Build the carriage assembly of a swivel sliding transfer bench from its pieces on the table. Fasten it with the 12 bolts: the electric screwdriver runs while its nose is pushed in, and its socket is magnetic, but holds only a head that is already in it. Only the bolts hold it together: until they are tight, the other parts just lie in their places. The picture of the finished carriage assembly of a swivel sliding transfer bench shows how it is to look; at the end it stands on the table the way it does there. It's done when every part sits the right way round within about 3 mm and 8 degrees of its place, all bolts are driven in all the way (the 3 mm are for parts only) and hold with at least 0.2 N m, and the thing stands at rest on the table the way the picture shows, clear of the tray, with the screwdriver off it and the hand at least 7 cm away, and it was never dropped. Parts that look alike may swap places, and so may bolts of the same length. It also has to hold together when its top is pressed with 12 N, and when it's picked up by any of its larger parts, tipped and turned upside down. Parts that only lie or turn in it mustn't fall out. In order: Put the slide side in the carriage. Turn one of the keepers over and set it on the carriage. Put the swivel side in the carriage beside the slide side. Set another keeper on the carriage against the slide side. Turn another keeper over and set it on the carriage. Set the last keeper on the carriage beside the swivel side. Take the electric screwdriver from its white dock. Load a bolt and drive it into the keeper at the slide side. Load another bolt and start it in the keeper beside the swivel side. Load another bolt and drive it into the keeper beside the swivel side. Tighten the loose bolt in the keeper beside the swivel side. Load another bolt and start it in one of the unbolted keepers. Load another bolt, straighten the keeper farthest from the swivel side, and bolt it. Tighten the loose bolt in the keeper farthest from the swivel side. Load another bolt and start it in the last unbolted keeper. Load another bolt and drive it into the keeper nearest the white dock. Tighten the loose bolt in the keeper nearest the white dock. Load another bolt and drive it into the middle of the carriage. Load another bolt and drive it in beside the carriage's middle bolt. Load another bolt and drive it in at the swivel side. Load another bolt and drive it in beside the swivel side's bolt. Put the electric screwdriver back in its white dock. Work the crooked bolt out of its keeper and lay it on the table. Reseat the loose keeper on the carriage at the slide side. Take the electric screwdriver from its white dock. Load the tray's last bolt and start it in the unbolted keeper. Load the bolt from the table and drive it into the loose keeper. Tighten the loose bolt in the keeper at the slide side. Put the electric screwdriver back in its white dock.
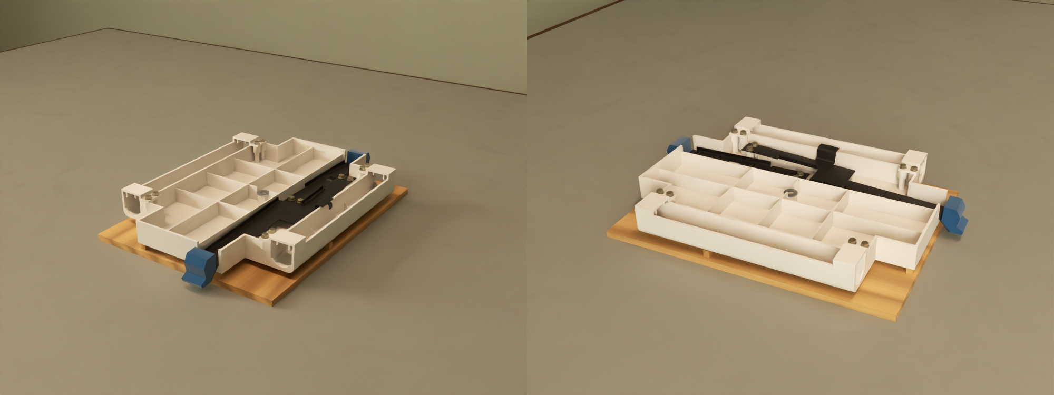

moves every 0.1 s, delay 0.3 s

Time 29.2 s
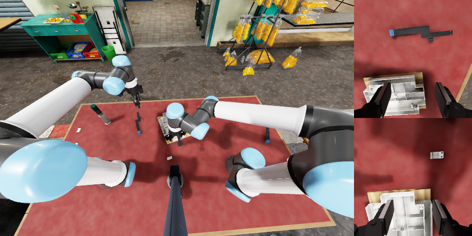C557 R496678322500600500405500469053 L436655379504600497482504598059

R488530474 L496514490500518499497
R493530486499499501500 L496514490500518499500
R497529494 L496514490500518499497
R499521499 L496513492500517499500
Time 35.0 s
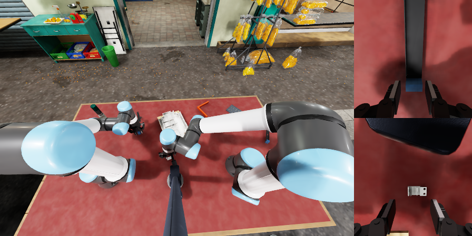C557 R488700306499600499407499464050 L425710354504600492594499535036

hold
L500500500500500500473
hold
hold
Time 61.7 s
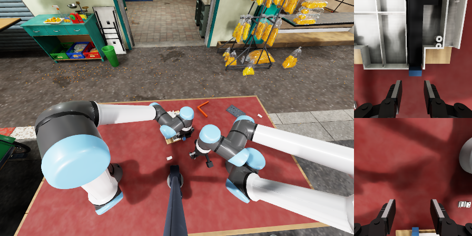C557 R532677300499600499407498464050 L512695337501600500593499536032

R500500500 L468497461
L469496462500500501503
L472497464
L476503467500501500500
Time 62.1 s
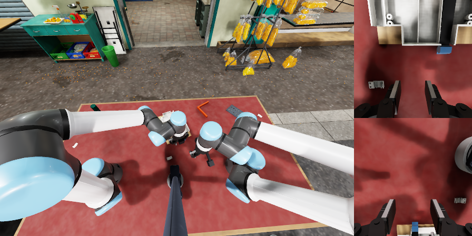C557 R532675300499600499407499464050 L499691321502600500593498536044

L485517479
L493525490
L497524497
L500516499
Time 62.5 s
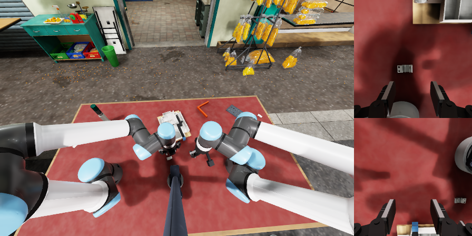C557 R532675300499600499407499464050 L488691307503600501593497536050

hold
L500501500
hold
hold
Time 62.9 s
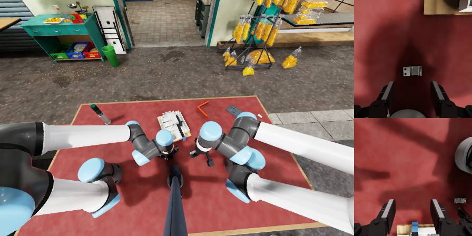C557 R532675300499600499407499464050 L487700305502600500593499536050

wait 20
L500501500500500500503
L500506500
L499512501500499501493
L499517501
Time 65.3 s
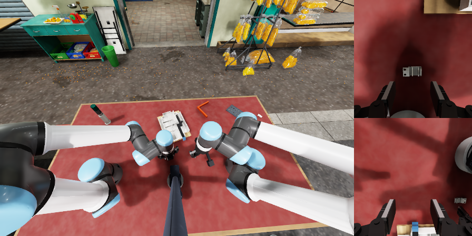C557 R532675300499600499407499464050 L487700305502600500593498536054

L500518501
L499516500
L499511500
L500508500
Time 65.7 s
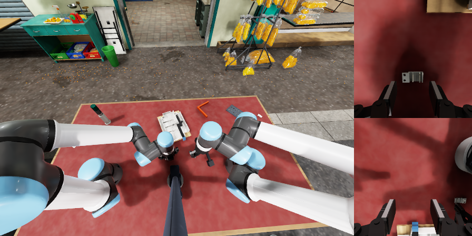C557 R532675300499600499407499464050 L486707306501600500593499537047

L500506500
L500504500
hold
hold
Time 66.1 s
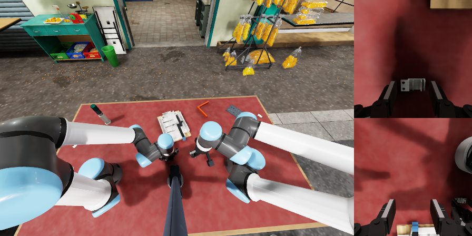C557 R532675300499600499407499464050 L486711306501600500593499536047

L500499500500499500495
hold
L500500500
hold
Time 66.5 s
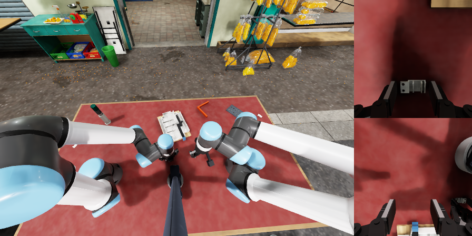C557 R532675300499600499407499464050 L486711306501600500593499537046

L500500500500500500460
L500500500500500500460
L500500500500500500490
L500500500500500500490
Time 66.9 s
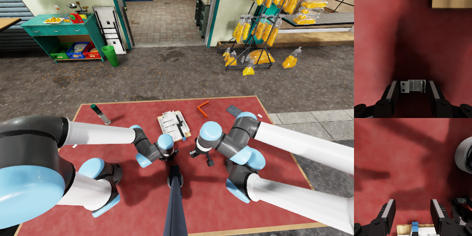C557 R532675300499600499407499464050 L486711306501600500593499537035

L500500500500500500490
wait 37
R501500501 L500499500
R502498505499501502500 L500494500
R503496511497503504503 L500487500
R506494520494506507500 L500475500
R509492529492509510493 L501464502500501499500
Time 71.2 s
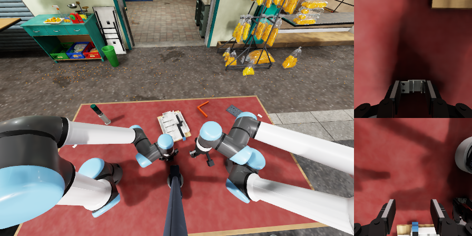C557 R532675300499600499407499464050 L486711306501600500593499537035

R511491533491510511500 L505460509502502496500
R511490534490510511492 L511464517505502492500
R512490534490510511500 L516471524507503488500
R512491534490510511500 L518479528509504486500
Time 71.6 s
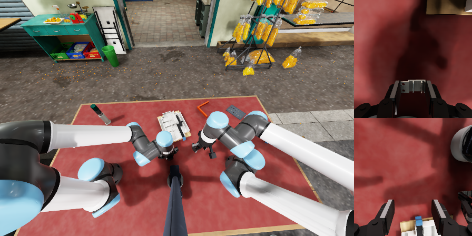C557 R535672310486599490405484475053 L487699306503600501593497536035

R513491535490510511494 L520482530509504485500
R512490534490510511497 L520484530510504484500
R511490534489510511500 L520485529510504484500
R511490535488509511500 L519485530510504484500
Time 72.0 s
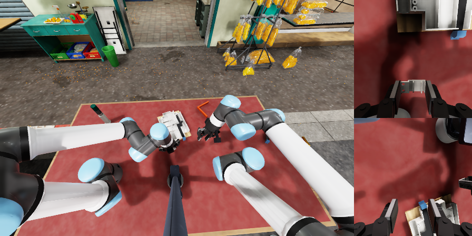C557 R540667326466592480407465494044 L494687317521597511592476530035

R512491535488509511500 L520484531510504483500
R512491535488508510500 L520485529510504483500
R512491535487508510500 L520485529510504484500
R511491535487508510496 L520484530510504484500
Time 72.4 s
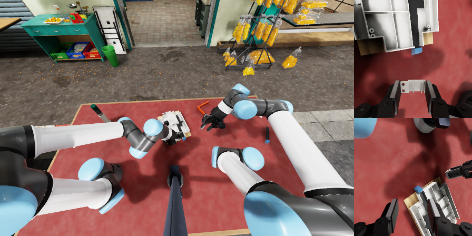C557 R546662343446579471416448517042 L504678332547585523584449518035

R511491535486507510500 L520484530511503484500
R512490535485506510500 L520484530511503484500
R512490534485506510500 L521484530511503484500
R511491533486505510497 L520485531511503484500
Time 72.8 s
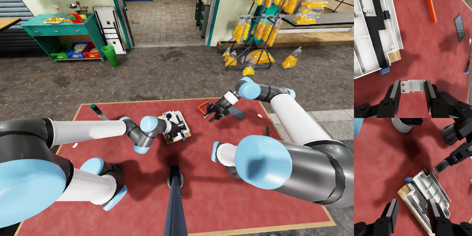C557 R551658357433566466426442534039 L511672343564571531573432506035

R511491534485505510500 L520486531512502483500
R510490535484505510500 L520485531512502483500
R510490533484504509500 L519485529512502484500
R510490534484504510500 L519487530512502484500
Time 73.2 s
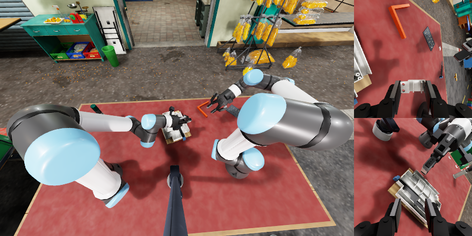C557 R557654372421547460439441553035 L520665357579549538556417491035

R510490533485505510500 L519486529512502484500
R509491532485505510497 L519485529512502484500
R497494521488503508500 L519485529512502484500
R483498507491502506500 L518485529511502484500
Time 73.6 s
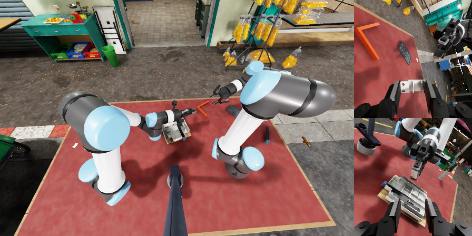C557 R562649387413526458451448570035 L528658369588523542536410474035

R479499498495501504500 L514488523509501487500
R483500495 L510492515506501491500
R490501495 L506497508504501495500
hold
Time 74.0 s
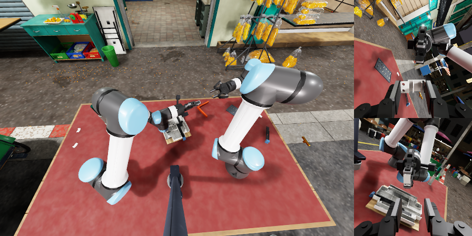C557 R559647395409510460459455580032 L536651382591497541516410459035

hold
hold
hold
L500500500
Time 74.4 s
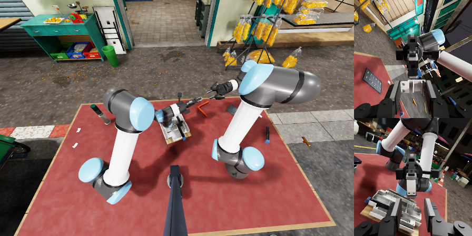C557 R556647393409509460460455580032 L538650384591489540510412454035

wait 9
R499500500
R496500497
R491501494500500501503
R485501490500499502500
R482502488499499502493
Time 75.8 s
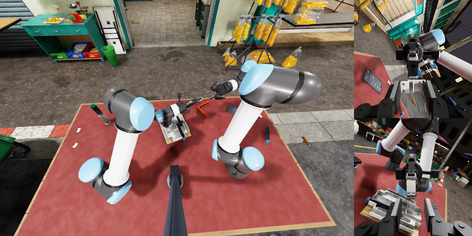C557 R555647393409509460460455580032 L538650384591490540510411454035

R482502490
R486502493500500501500
R490501494
R492500495
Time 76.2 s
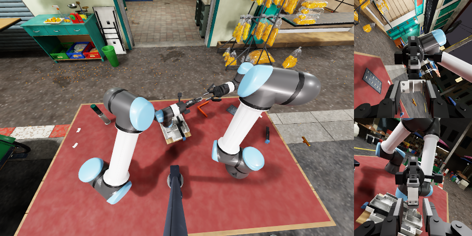C557 R548648388409507459460455580029 L538650384591490540510411454035

R494500497
R496501498
hold
hold
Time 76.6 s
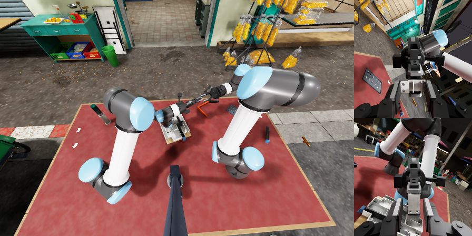C557 R544648386409506459460454580029 L538650384591490540510411454035

R500500500500500500495
hold
hold
hold
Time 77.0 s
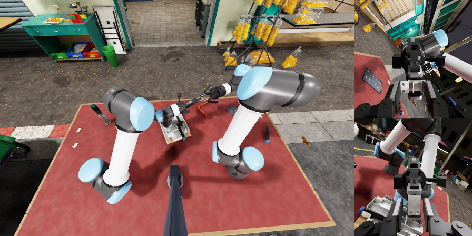C557 R544649386409506459460454580024 L538650384591490540510411454035

R500499500500500500476
hold
hold
hold
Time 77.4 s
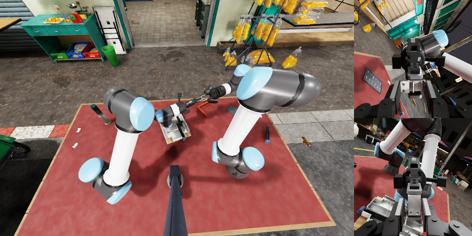C557 R544648386409506459461454580017 L538650384591490539510411454035

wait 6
L500500501500499500515
hold
L500500500
hold
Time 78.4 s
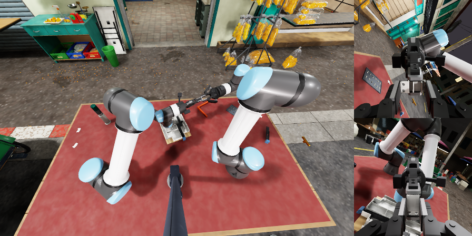C557 R544648386409506459460454580017 L538650384591490540510411455043

hold
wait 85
R503500502 L497500499
R508500504 L492501496
R506502505500500497500 L484501492
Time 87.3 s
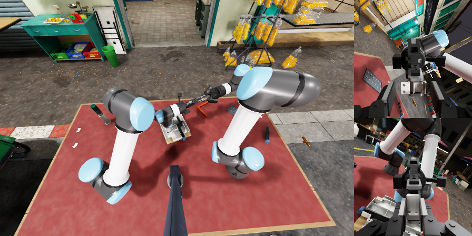C557 R544648386409506459460454580017 L538650384591490540510411455050

R497506506501501492500 L474501489
R484510504502502487500 L467495489
R473514500502503484500 L466484490
R467515497503503482500 L467472493
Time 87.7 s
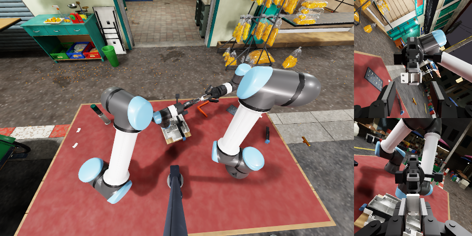C557 R544650388410513459458457580017 L529650380591490540510411455050

R465514497503504481500 L470466496
R465514497503504481500 L472462497
R466515497504504481500 L473461497
R465515498504505482500 L472460497
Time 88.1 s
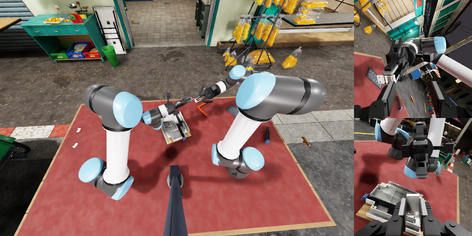C557 R532656388414534462451466580017 L517640378591489540510412454050

R464515498504505482500 L471460498
R465515497504505482500 L472461498
R467514497505506483500 L474462498
R466515498505506483500 L473460499
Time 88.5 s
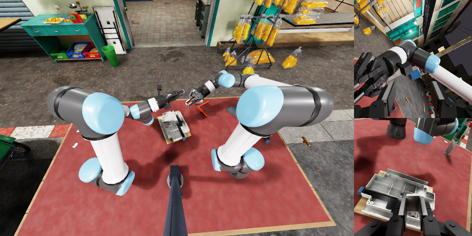C557 R516663387425557466446477581017 L504623377591490540510412454050

R467514499505506483500 L473460500
R467514499505506483500 L473459500
R468514499505506484500 L473459499
R468514499505506484500 L475462499
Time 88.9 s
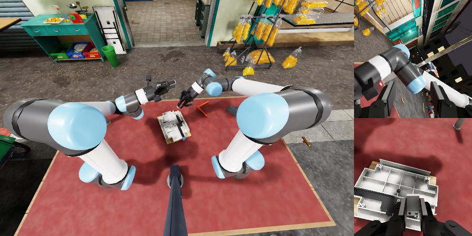C557 R502669386440576475447487584017 L492606376591490540510412454050

R467515499506506484500 L477465499
R468516499506506484500 L481472499
R468515498506506484500 L487481499
R467514498506506484500 L493491499
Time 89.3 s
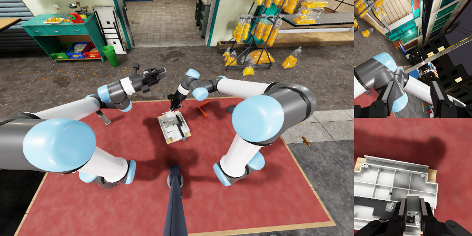C557 R488676386459590484452494587017 L481589376591490540511412455050

R465515498506506483500
R468517498505505485500
R474519498505504487500
R481524498504503491500
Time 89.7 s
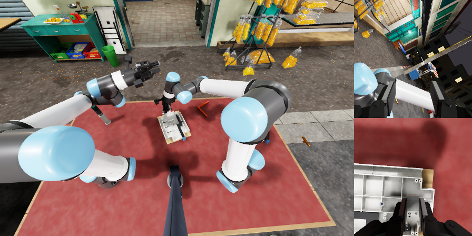C557 R473682385482598494459499591017 L477584375591490540511412455050

R490527498502502495500
R497526499
R499519500
R500512500
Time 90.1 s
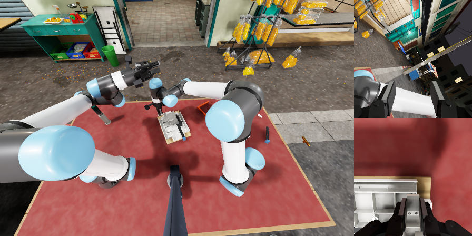C557 R465694384497600499463500593017 L477584375591490540511412455050

hold
hold
hold
hold
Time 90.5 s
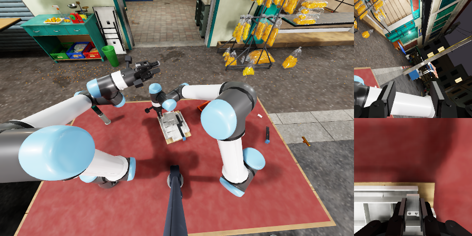C557 R465698384497600499463500593017 L477584375591490540511412454050

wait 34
R500501500
R499504499500500501500
R499506499501500502500
R499503500501500502500
R500501500
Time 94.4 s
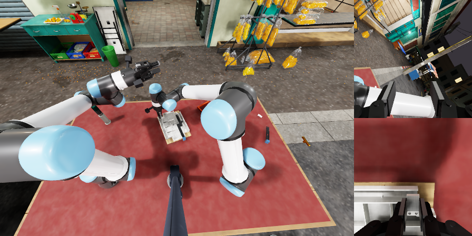C557 R465699384496600499463500593017 L477584375591490540511412454050

R500501500
hold
R500502500
hold
